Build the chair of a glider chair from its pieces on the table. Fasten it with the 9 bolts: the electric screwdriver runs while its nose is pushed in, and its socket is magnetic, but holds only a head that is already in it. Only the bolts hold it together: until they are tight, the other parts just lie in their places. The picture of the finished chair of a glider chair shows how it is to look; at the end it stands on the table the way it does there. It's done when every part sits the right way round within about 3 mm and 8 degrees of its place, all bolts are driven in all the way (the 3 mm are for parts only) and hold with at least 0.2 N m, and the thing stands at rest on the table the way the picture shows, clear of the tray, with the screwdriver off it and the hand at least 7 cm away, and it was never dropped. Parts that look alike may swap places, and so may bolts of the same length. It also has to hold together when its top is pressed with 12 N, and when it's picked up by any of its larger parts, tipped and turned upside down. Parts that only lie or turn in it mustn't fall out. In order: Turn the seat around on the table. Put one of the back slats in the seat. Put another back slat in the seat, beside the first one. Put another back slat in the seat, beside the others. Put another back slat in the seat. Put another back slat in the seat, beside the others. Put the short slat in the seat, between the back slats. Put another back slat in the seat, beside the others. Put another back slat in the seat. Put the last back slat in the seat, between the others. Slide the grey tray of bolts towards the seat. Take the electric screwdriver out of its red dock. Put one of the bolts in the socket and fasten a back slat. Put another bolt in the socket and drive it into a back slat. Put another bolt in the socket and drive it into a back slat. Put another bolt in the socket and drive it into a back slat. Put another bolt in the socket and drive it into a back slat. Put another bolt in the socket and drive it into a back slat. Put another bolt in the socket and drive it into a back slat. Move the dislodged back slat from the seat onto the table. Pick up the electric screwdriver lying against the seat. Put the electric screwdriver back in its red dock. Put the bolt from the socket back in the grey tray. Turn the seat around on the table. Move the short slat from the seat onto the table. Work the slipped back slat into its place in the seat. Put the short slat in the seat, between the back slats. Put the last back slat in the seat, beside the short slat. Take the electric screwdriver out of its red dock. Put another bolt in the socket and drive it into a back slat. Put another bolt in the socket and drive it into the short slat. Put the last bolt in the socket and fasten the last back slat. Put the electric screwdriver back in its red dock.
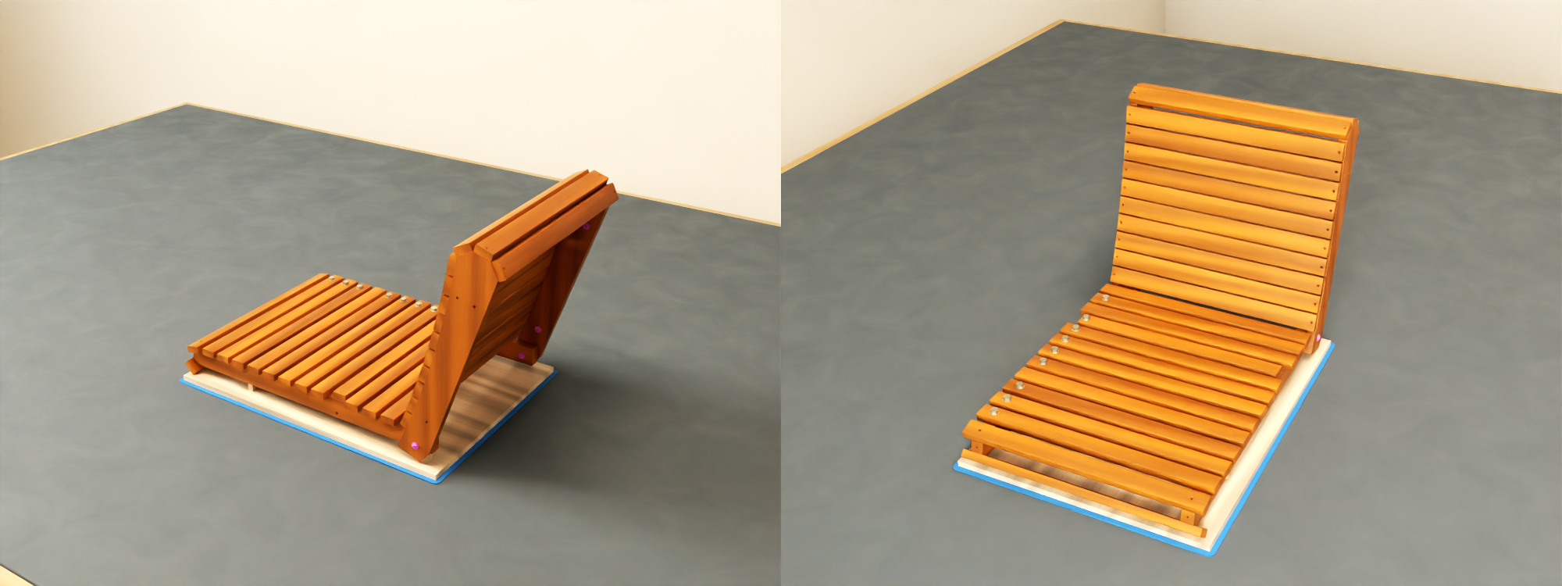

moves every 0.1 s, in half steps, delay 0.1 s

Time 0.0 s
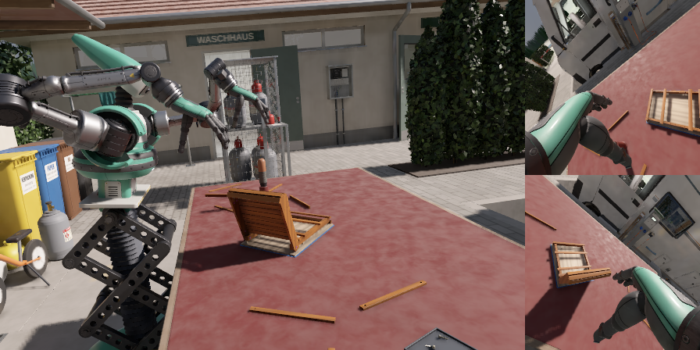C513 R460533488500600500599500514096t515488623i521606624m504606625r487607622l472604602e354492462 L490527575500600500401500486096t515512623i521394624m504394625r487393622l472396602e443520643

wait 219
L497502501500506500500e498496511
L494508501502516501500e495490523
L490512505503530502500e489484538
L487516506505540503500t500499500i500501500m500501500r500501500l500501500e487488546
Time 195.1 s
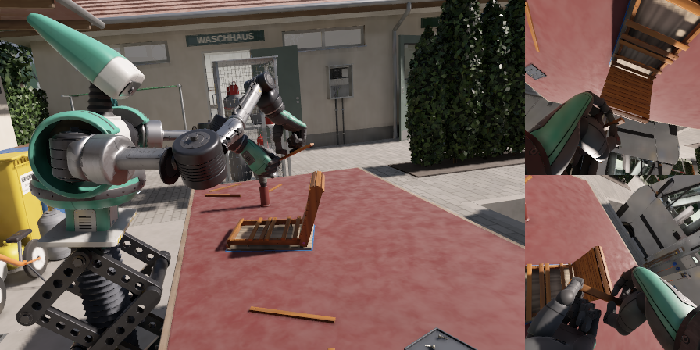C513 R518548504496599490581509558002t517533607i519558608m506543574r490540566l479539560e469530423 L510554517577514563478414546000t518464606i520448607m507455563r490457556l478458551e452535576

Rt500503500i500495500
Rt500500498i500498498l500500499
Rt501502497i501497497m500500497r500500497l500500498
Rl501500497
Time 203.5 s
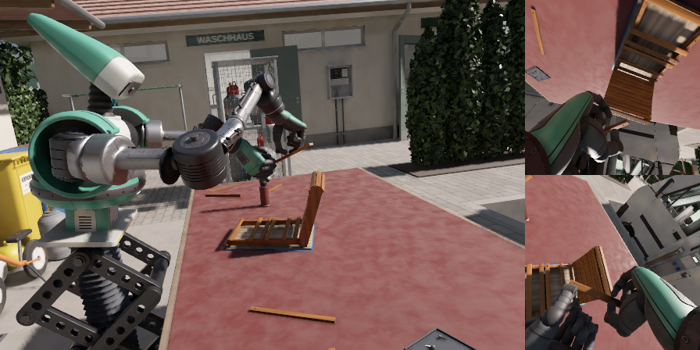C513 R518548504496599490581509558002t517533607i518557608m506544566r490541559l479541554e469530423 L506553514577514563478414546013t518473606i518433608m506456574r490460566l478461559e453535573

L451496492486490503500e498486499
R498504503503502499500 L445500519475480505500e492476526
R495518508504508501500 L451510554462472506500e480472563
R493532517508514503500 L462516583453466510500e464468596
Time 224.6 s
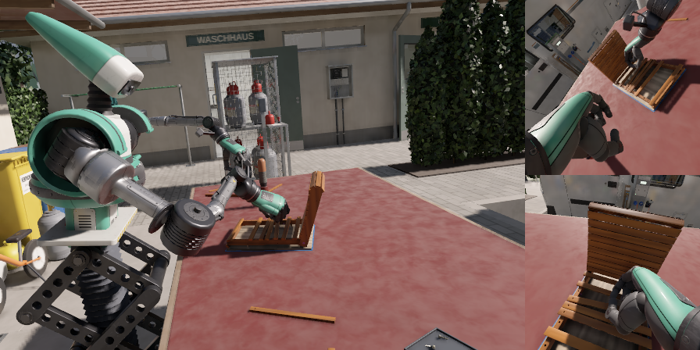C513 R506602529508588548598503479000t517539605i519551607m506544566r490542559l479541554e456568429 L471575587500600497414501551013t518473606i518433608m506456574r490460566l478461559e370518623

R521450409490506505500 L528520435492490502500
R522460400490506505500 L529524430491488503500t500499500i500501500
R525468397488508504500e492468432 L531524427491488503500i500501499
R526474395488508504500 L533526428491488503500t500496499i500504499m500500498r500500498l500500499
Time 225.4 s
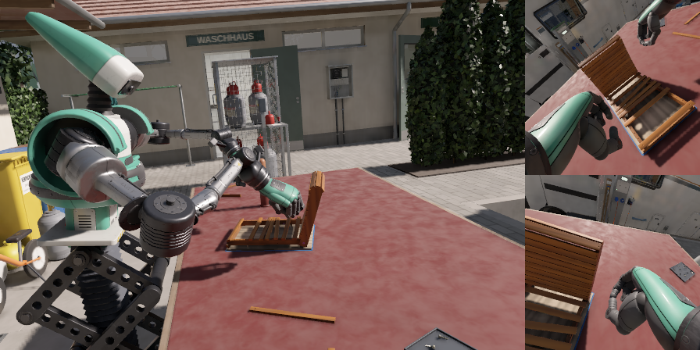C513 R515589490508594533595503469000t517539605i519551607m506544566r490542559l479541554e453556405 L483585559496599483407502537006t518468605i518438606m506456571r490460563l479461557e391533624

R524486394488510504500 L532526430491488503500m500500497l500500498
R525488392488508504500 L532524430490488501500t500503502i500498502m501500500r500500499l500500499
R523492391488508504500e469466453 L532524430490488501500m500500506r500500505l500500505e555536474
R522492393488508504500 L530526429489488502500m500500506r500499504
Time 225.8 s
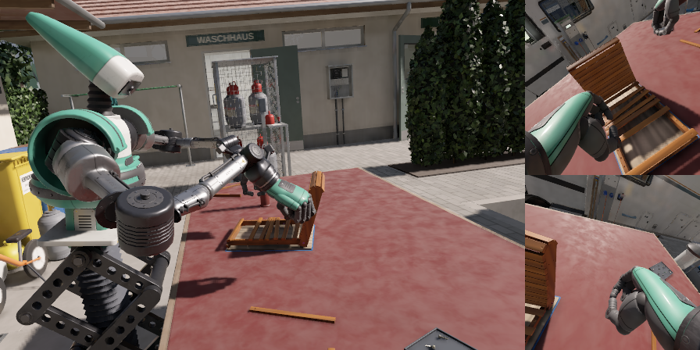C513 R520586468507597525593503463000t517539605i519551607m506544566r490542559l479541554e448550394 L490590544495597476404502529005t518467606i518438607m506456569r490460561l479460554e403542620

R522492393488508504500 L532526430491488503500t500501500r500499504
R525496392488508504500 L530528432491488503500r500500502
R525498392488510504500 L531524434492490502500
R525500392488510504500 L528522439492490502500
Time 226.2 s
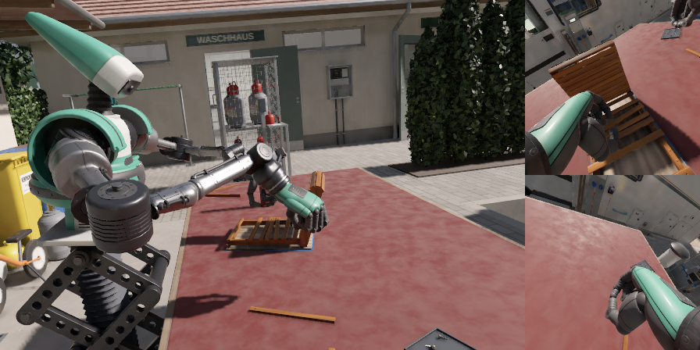C513 R524585446505598517590502457000t517539605i519551607m506544566r490542559l479541554e441544386 L496595530495595469402501520008t518469606i518437608m506456574r490460566l479461560e414550613

R524502394488508504500 L524524444492490502500
R524504394488508504500 L520526451493490503500
R522508400489508502500 L517528459494492501500
R522510404491508503500e486484488 L515528467496494499500
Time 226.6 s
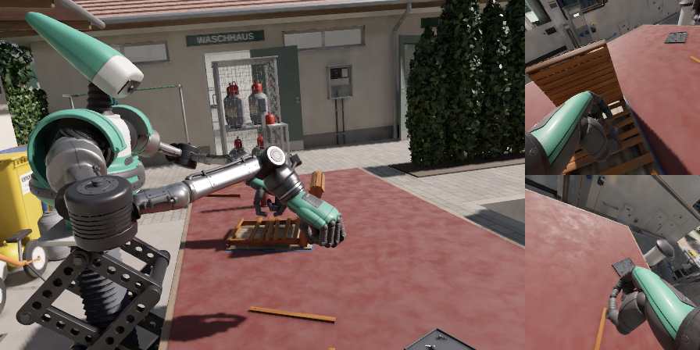C513 R530586421503600508587501451000t517539605i519551607m506544566r490542559l479541554e436540381 L501601518495593464401500514008t518469606i518437608m506456574r490460566l479461560e423558604

R520514415491506503500 L510530478
R520512422491506503500 L505528489
R516518436492506502500 L499528497
R512516448493504500500 L500522500
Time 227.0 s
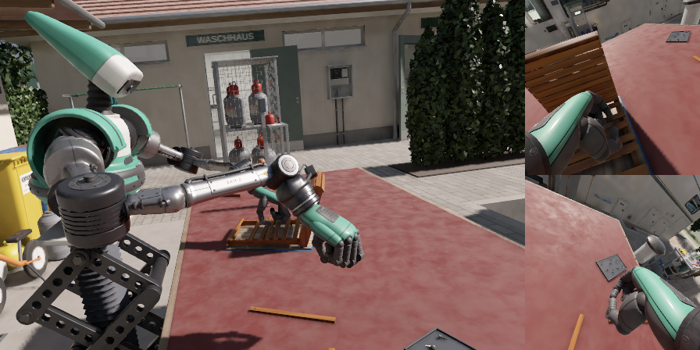C513 R533589407501600503585501448000t517539605i519551607m506544566r490542559l479541554e434538380 L503606515496593463401501512008t518469606i518437608m506456574r490460566l479461560e424561601

R508518462496504499500 L500514500
R505520474497502501500
R502516487
hold
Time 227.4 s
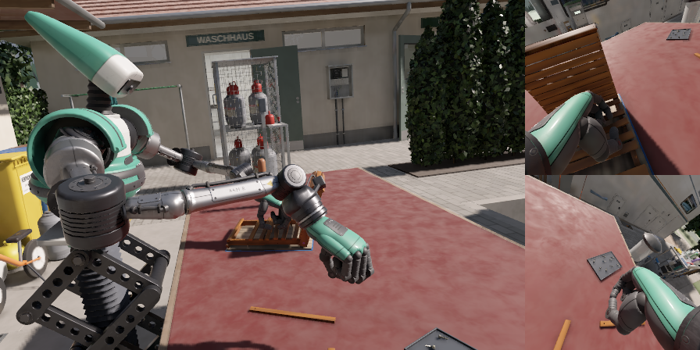C513 R534593400500600500584500446000t517539605i519551607m506544566r490542559l479541554e434539380 L503609515496593463401501512008t518469606i518437608m506456574r490460566l479461560e423562600

hold
R500498500
L500500500499500502500
hold
L500498500
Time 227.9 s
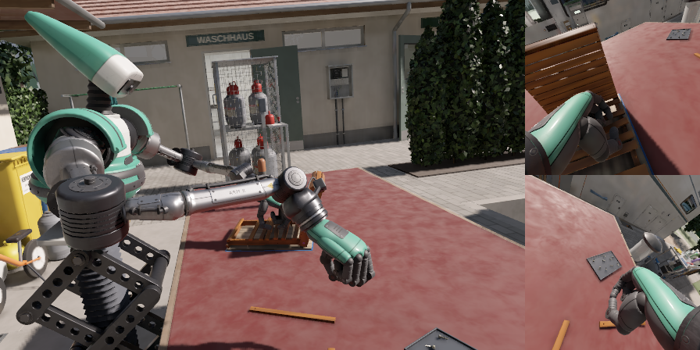C513 R534593399500600500584500446000t517539605i519551607m506544566r490542559l479541554e434539380 L503609515496592462401500512008t518469606i518437608m506456574r490460566l479461560e423562600

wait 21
L500500500
L500504500
L497510501
L497512501e501500503
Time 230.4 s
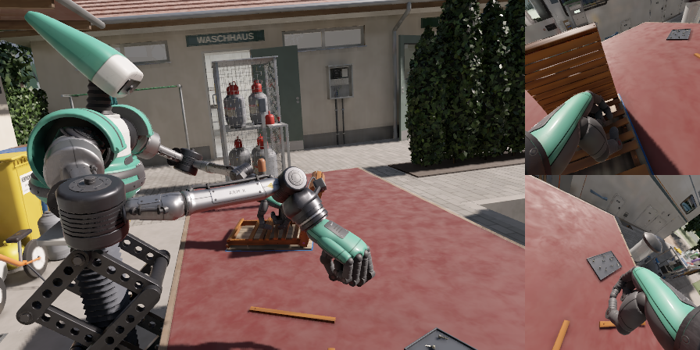C513 R535593399500600500584500446000t517539605i519551607m506544566r490542559l479541554e434539380 L503609515495592462401500512008t518469606i518437608m506456574r490460566l479461560e423562600

L497512501
L500510500
L500508500
hold
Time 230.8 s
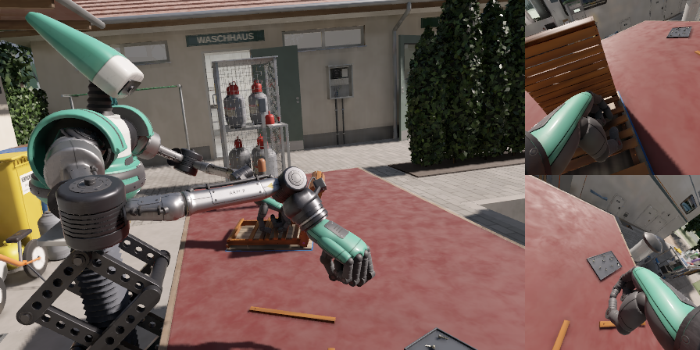C513 R535593399500600500584500446000t517539605i519551607m506544566r490542559l479541554e434539380 L502611515495592462401500512008t518469606i518437608m506456574r490460566l479461560e423562600

L499502502
L500502500
L500504500
hold
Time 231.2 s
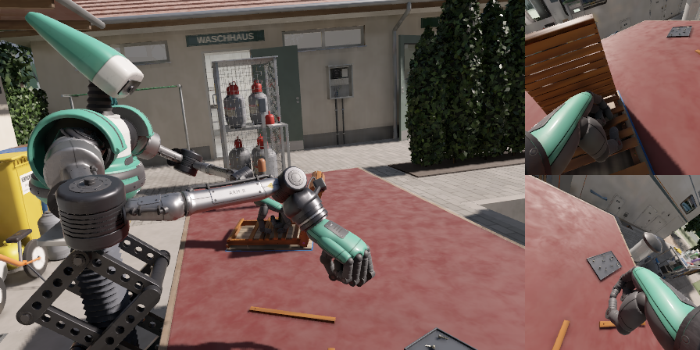C513 R535593399500600500584500446000t517539605i519551607m506544566r490542559l479541554e434539380 L502612515495592462401500512008t518469606i518437608m506456574r490460566l479461560e423563600

L500502500
L500502500
L500504500
L499504502
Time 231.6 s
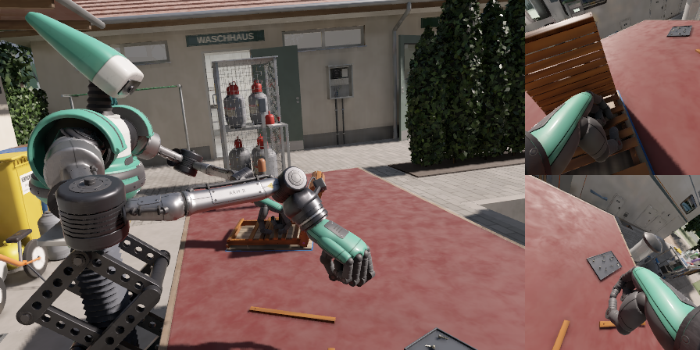C513 R535593399500600500584500446000t517539605i519551607m506544566r490542559l479541554e434539380 L503613515495592462401500512008t518469606i518437608m506456574r490460566l479461560e423563600

L500500500
L500498500
hold
hold
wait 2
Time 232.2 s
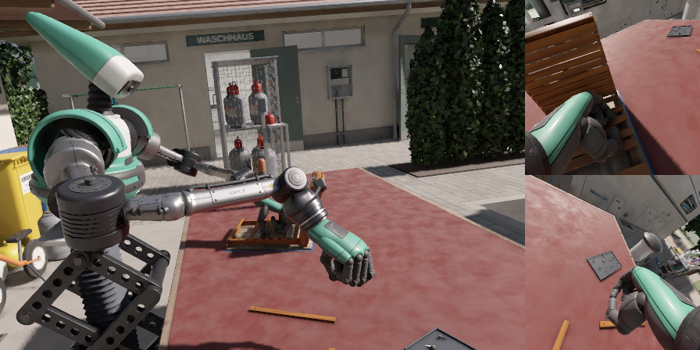C513 R535593399500600500584500446000t517539605i519551607m506544566r490542559l479541554e434539380 L503613515495592462401500512008t518469606i518437608m506456574r490460566l479461560e423563600

Lt500497500i500504500
L499500502t500495500i500505500
Li500505500
Li501505500
Lt499500500
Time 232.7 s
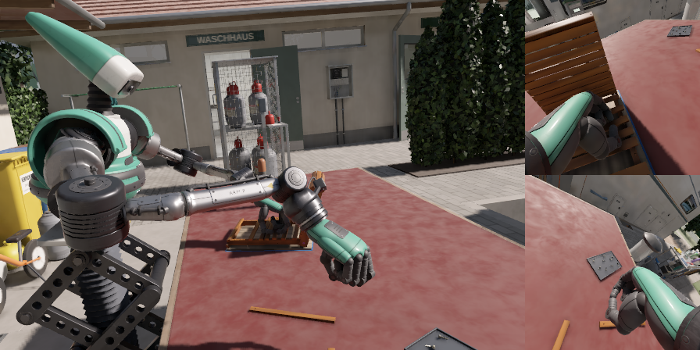C513 R535593399500600500584500446000t517539605i519551607m506544566r490542559l479541554e434539380 L502613515495592462401500512002t518465606i518441608m506456574r490460566l479461560e423563600

Lt500501499i500503498m500500499r500500499l500500499
Lt500499498m500500497r500500497l500500497
Ri500498499 Lt501497498i501504498
Li501504499m500500497r500500497
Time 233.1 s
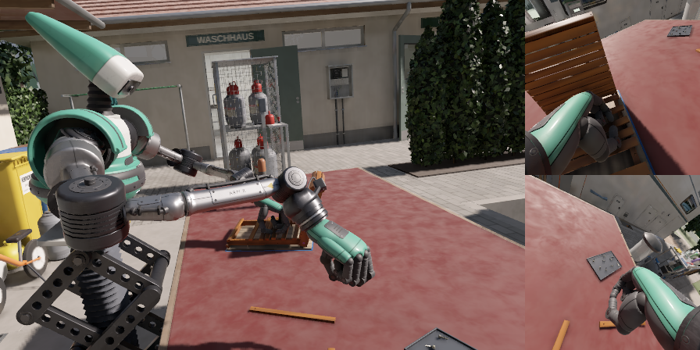C513 R535593399500600500584500446000t517539605i519551607m506544566r490542559l479541554e434539380 L502613515495592462401500512002t517466606i518443608m506456572r490460564l479461558e423563600

Lt500497499m500500497r500500497l500500498
Lm500500497l500500498
Lm500500497r500499497l500500498
Lm500500497l500499498
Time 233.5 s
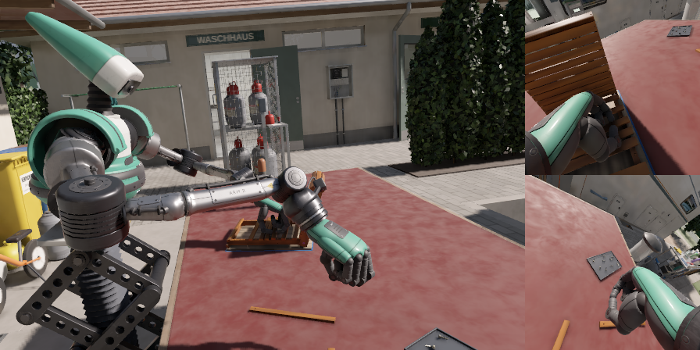C513 R535593399500600500584500446000t517539605i519551607m506544566r490542559l479541554e434539380 L502613515495592462401500512001t518466606i519443608m506456568r490460561l479461555e423563600

hold
Lr500499499
hold
hold
hold
hold
hold
hold
hold
hold
hold
hold
Li500504498
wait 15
Li501504497
hold
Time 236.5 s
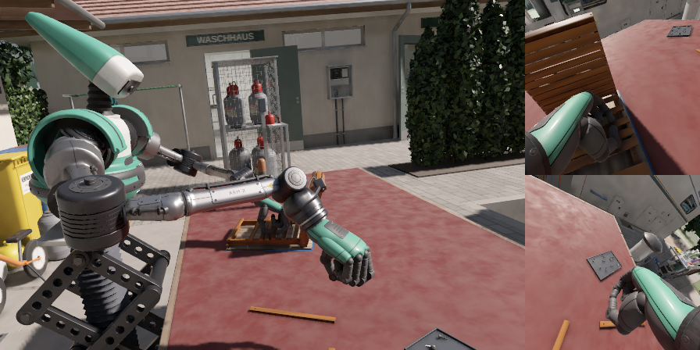C513 R535593399500600500584500446000t517539605i519551607m506544566r490542559l479541554e434539380 L502613515495592462401500512001t517466606i518443608m506456566r490458559l479460554e423563600

hold
hold
hold
hold
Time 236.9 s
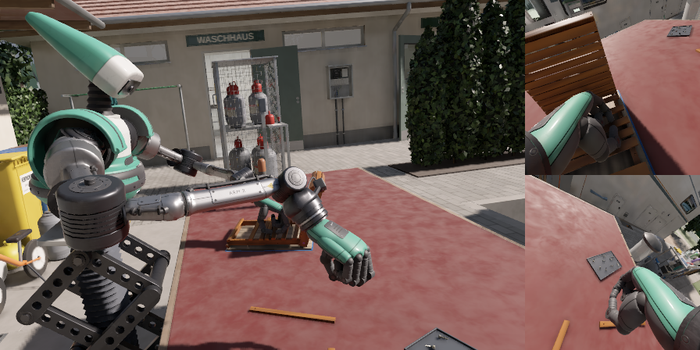C513 R535593399500600500584500446000t517539605i519550607m506544566r490542559l479541554e434539380 L502613515495592462401500512001t517466606i519444608m506456566r490458559l479459554e423563600

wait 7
L499500502500502500500
L498498503500504500500
L498498503500506500500i500503499
L498498503500508500500
L498500503t500498499i500501500
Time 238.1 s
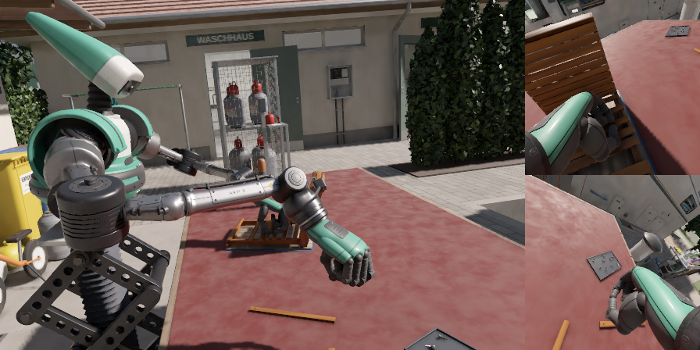C513 R535593399500600500584500446000t517539605i519550607m506544566r490542559l479541554e434539380 L502613516495592462401500515000t518464605i519446606m506456566r490458559l479459554e423562601

Lt500499500i500501500
Li500500501m500500501r500500501l500500501
Lt500502501i499496501m500499503r500501504l500501503
Lt500504501i499493501m500500505r500501505l500501505
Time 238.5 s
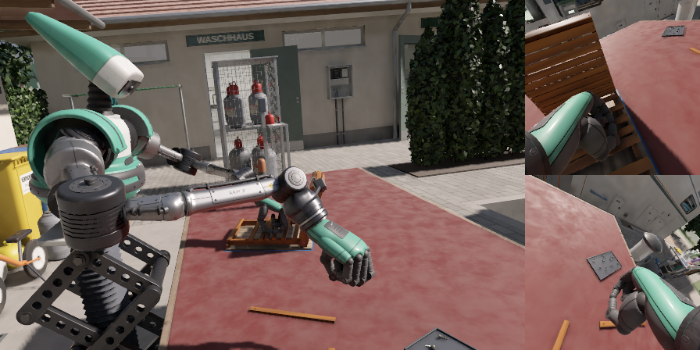C513 R535593399500600500584500446000t517539605i519550607m506544566r490542559l479541554e434539380 L502613516494592462401500517000t518463605i519447607m506456566r490458559l479460554e423562601

Li499493501m500500503r500501505l500501505
Lm500500502r500501504
Lt500501501m500500502
L502500501
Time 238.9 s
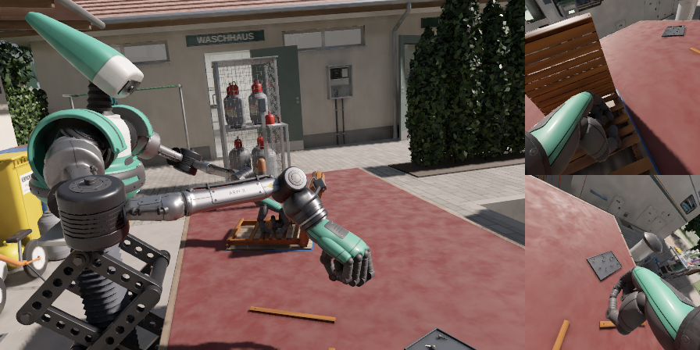C513 R535593399500600500584500446000t517539605i519550607m506544566r490542559l479541554e434539380 L502613516494592462401500517003t518466606i518440608m506456570r490460566l479461559e423562601

L503500499m500500502
L503498499m500500502
Rt501502500 Lm500500502
Ri500498499
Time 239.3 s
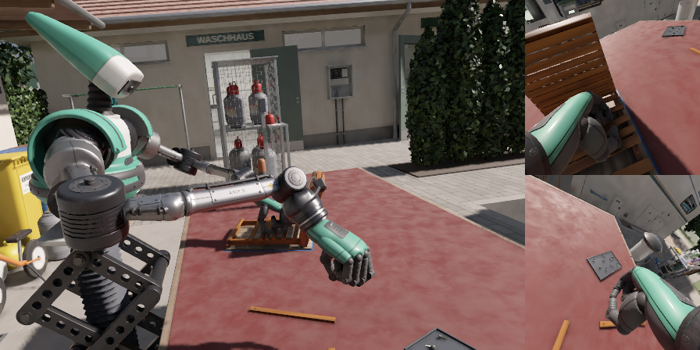C513 R535593399500600500584500446000t517539605i519550607m506544566r490542559l479541554e434539380 L502613516494592462401500517004t518467607i518439608m506456573r490460566l479461560e423562601

L497500501
Rt500502499 L494500501
L493500500
Rt500503499 L494500501
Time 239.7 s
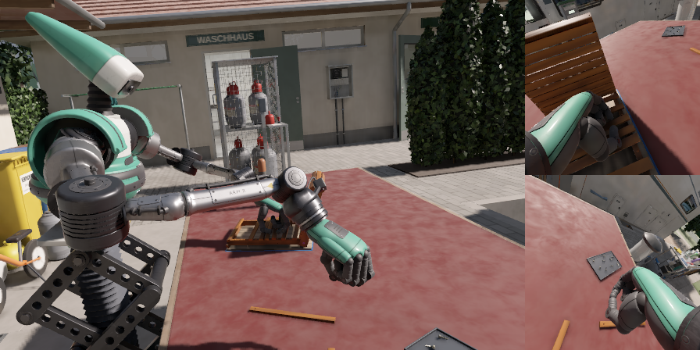C513 R535593399500600500584500446000t518540606i519550607m506544566r490542559l479541554e434539380 L502613516494592462401500517004t518467607i518439608m506456574r490460566l479461560e423562601

hold
L500500500
L503500499t500499500i500502500
Lt500496500i501505500
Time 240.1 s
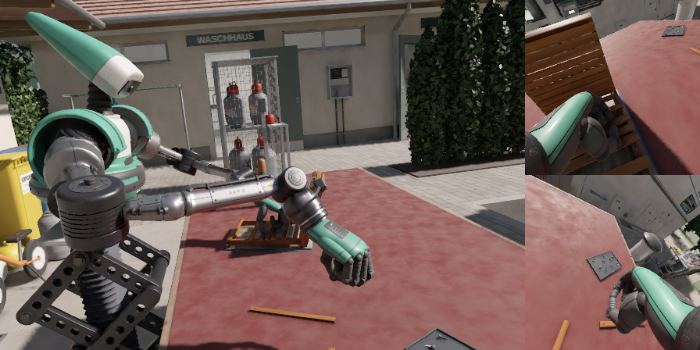C513 R535593399500600500584500446000t518540606i519550607m506544566r490542559l479541554e434539380 L501613516494592462401500517004t518467607i518439608m506456574r490460566l479461560e422562601

L503500499i501505500
Li501505500
Lt500499498i500502498r500500499l500500499
Lt500498497i500503497m500500497r500500497l500500497
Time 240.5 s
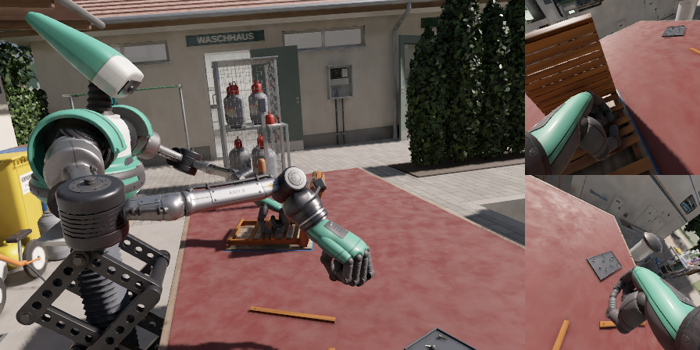C513 R534593399500600500584500446000t518540606i519550607m506544566r490542559l479541554e434539380 L502612516494592462401500517001t518465608i519442609m506456574r490460566l479461560e423562601

hold
Lt500496498i501504498m500500497r500500497
Lm500500497r500500497l500500498
Lt500496499m500500497l500499498
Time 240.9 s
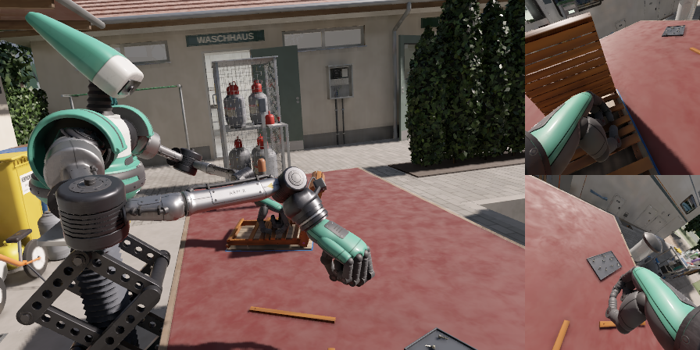C513 R535593399500600500584500446000t518540606i519550607m506544566r490542559l479541554e434539380 L502613516494592462401500517002t518466606i518442608m506456571r490460563l479461557e423562601

Lm500500497r500499498l500499498
Lm500500497r500499498l500499498
hold
Lr500499498
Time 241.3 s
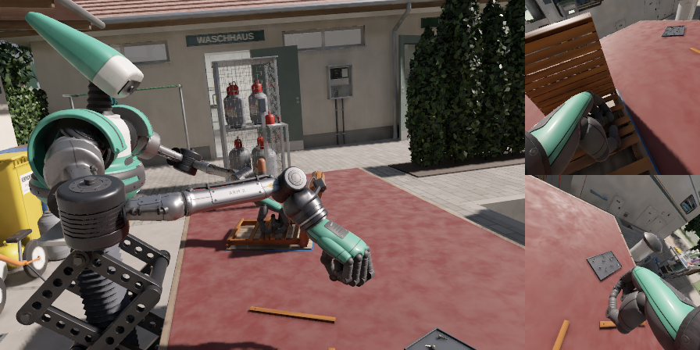C513 R535593399500600500584500446000t518540606i519550607m506544566r490542559l479541554e434539380 L502613516494592462401500517002t518466607i519442608m506456567r490459560l479460554e423562601

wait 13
Lt501496498
hold
hold
hold
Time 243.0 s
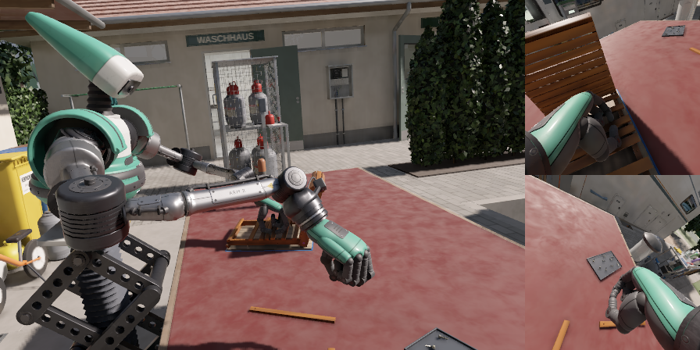C513 R535593399500600500584500446000t518540606i519550607m506544566r490542559l479541554e434539380 L502613516494592462401500517002t518466607i519442608m506456566r490458559l479459554e423562601

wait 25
L499500502
L499498504
hold
hold
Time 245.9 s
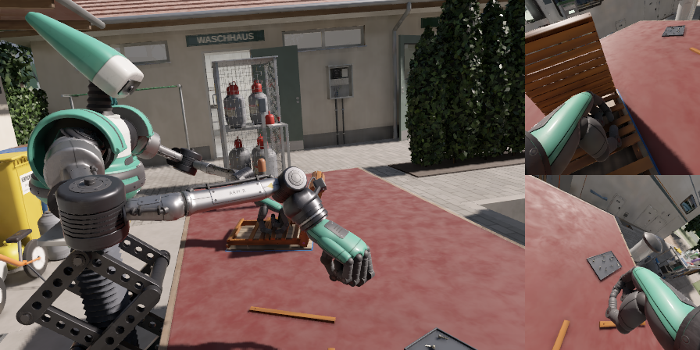C513 R535593399500600500584500446000t518540606i519550607m506544566r490542559l479541554e434539380 L502613516494592462401500517002t518466607i519442608m506456566r490458559l479459554e422562601

L499500502
Lt500498499i500502499
Lt500501500i500499500
L501500498
